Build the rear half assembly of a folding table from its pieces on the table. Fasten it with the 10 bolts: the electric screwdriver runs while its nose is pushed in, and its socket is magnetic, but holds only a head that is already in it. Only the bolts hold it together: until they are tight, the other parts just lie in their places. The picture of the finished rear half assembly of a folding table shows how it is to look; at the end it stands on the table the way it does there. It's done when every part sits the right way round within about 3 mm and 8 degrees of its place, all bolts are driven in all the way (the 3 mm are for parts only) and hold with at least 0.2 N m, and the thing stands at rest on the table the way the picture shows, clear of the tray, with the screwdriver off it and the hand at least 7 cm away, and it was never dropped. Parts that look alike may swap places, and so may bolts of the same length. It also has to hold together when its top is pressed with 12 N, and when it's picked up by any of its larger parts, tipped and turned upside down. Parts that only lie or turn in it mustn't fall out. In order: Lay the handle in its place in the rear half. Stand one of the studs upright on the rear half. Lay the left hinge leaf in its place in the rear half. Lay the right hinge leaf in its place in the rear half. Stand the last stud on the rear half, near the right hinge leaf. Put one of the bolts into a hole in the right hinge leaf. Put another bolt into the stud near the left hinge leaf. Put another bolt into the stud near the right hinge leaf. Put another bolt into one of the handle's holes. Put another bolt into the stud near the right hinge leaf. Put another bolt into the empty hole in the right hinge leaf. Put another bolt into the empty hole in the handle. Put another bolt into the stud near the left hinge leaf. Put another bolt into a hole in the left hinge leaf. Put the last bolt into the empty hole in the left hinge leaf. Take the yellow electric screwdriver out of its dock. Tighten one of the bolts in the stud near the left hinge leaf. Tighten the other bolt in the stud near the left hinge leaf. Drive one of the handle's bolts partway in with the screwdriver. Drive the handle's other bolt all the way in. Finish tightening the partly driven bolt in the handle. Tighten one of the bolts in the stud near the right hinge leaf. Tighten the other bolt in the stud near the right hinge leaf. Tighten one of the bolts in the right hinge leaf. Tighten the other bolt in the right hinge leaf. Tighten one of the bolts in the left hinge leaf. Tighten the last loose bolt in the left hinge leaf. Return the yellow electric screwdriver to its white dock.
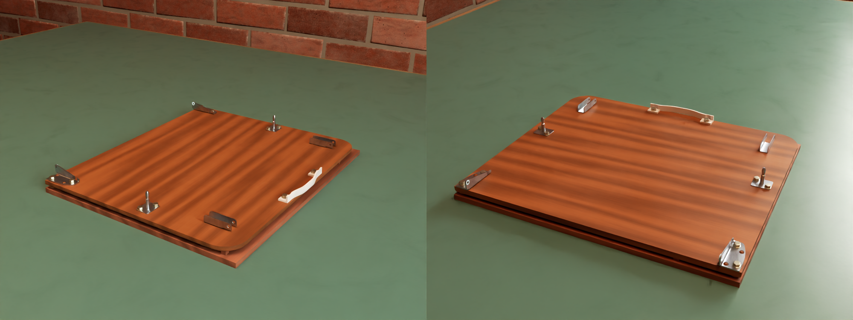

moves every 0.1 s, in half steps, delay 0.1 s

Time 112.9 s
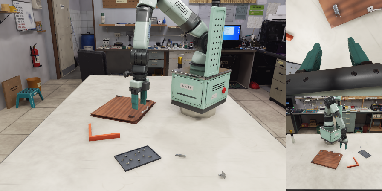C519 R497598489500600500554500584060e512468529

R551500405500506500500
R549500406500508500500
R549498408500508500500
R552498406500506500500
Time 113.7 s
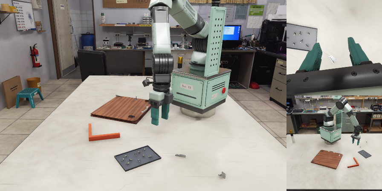C519 R518597451499600500562500579060e521472498

R553504417499506498500
R549506426500506500500
R542506439
R533504451498504501500
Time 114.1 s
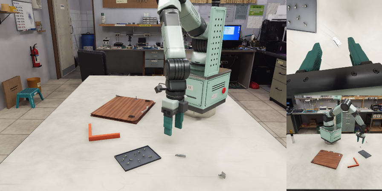C519 R530599431500600501566500575060e527477486

R522502465
R514500479
R506500490
hold
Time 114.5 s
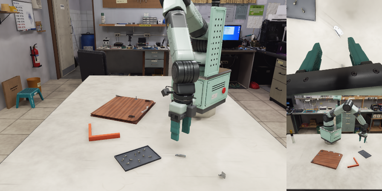C519 R534599424500600500567500575060e530480480

R500500500
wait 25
R500500500500500500481
R500506500500496500500
R503516501500490500500
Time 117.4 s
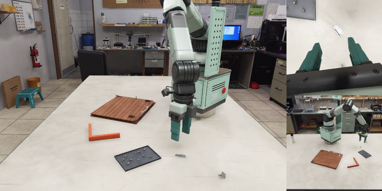C519 R534599424500600500567501575060e530480480

R504528503500480500500
R504538503500472500500
R504542503500468500500
R505542504500468500500
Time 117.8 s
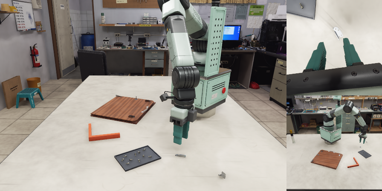C519 R535605425500600500556500583041e529484478

R505538504500472500500
R504530503500476500500
R503522501500482500500
R500516500500488500500
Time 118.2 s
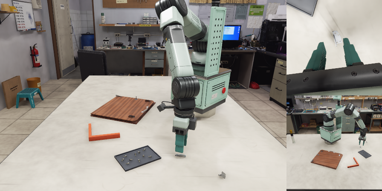C519 R536613425500600500537500593041e527490476

R500510500500494500500
hold
hold
hold
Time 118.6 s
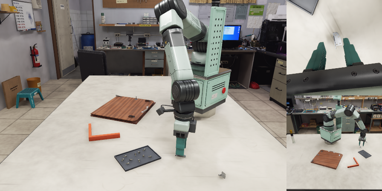C519 R536615425500600500531500595041e526492476

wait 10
R501506502500500500474
R501520502500498500500
R501528502
R500526500
